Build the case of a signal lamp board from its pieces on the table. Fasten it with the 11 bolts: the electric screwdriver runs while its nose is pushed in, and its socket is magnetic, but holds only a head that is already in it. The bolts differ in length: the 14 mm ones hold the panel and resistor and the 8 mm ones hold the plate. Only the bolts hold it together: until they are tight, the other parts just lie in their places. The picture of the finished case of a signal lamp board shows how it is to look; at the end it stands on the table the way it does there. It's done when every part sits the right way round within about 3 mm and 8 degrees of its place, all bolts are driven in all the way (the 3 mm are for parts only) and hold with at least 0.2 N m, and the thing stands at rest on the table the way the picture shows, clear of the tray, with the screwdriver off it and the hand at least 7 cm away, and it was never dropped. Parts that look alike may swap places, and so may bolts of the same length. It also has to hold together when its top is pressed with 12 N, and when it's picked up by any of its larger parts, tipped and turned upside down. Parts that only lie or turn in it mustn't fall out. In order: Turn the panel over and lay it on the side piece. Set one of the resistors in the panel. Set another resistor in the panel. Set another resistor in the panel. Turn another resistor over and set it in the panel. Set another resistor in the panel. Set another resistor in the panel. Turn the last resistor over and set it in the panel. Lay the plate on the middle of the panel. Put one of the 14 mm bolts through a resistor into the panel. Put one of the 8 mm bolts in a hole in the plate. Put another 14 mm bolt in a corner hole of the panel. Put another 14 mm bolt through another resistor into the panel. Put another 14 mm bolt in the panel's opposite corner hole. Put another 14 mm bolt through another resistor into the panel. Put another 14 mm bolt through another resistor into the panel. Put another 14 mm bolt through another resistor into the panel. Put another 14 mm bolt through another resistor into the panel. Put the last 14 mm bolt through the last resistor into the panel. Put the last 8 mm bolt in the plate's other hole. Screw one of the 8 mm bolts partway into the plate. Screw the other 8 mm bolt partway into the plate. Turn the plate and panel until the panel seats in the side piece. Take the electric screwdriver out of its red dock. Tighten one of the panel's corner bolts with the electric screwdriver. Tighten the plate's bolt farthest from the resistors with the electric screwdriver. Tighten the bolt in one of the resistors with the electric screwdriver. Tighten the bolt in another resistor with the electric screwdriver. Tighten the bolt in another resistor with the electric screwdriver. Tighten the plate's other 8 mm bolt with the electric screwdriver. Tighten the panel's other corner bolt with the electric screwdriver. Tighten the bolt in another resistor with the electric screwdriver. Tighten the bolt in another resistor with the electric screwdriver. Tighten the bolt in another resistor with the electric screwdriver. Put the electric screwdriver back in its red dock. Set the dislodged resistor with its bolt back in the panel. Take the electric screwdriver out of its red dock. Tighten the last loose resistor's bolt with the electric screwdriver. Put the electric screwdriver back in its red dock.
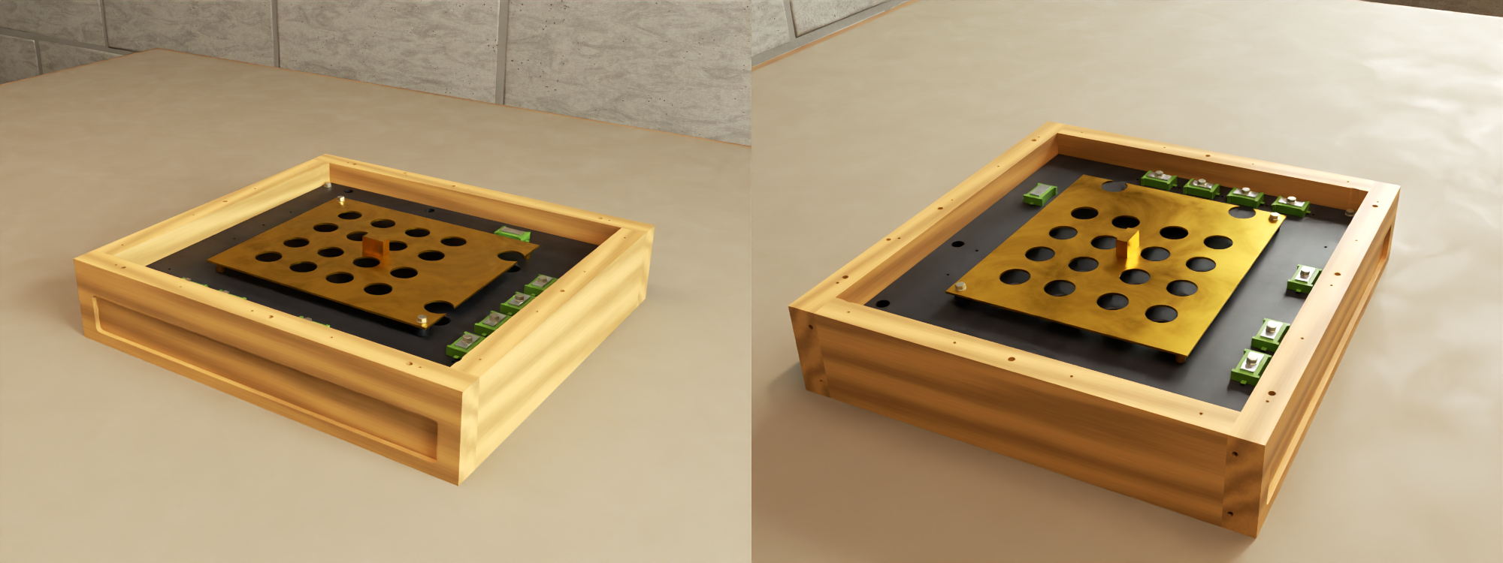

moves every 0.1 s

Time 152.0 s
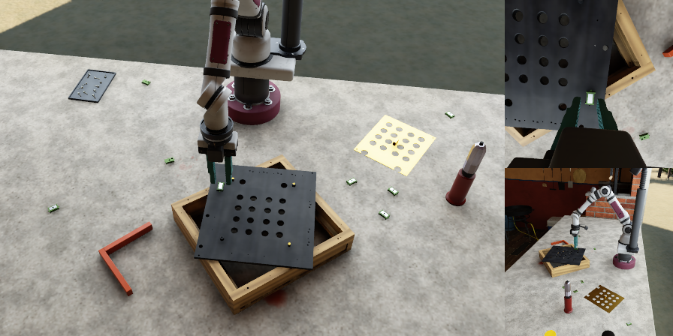C548 R476722437501600501401501511025

R500491500
R502485500500501500500
R507478500500502500500
R517479500501505500500
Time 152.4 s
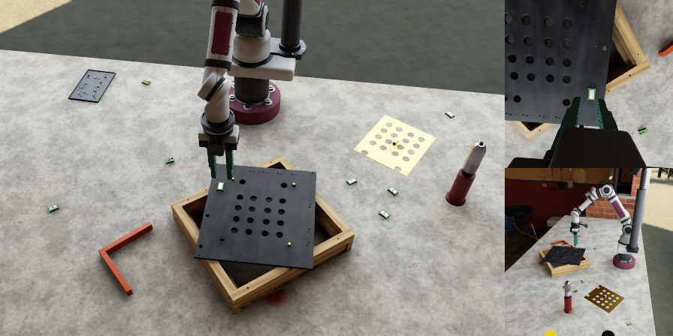C548 R477718437501600501401501512025

R532490501501511500500
R544501502501514500500
R549507504501516500500
R551508506501516500500
